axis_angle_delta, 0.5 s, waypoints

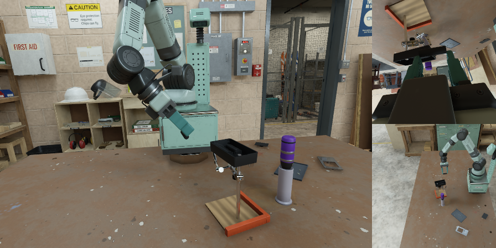R 379 -36 249, -9 64 -76, -99 -14 1, 48. Camera 917 -73 391, -97 7 -24, 8 100 -4

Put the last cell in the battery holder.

position: 3.3 10.0 -0.5; rotation: 0.00 0.01 1.00 7.1; gripper: 3.8
